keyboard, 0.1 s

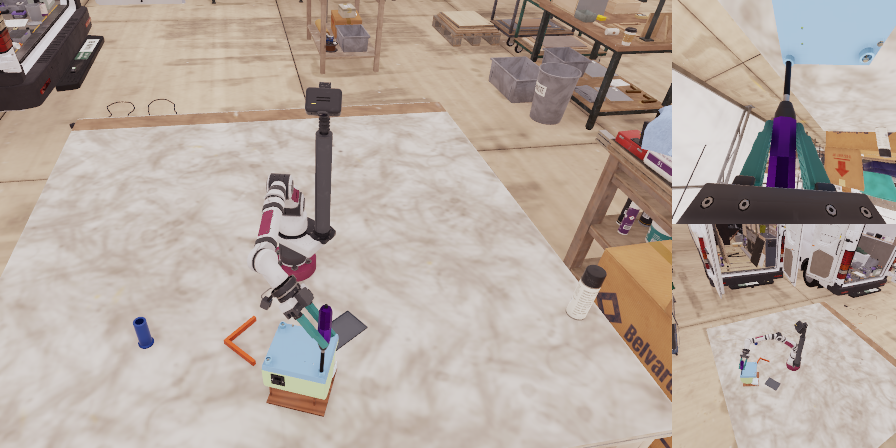R 9 968 765, 64 66 -39, 42 12 90, 30. Camera 1292, 2 63 78, 100 -3 0

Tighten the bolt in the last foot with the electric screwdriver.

> d1 w4 k2 x30
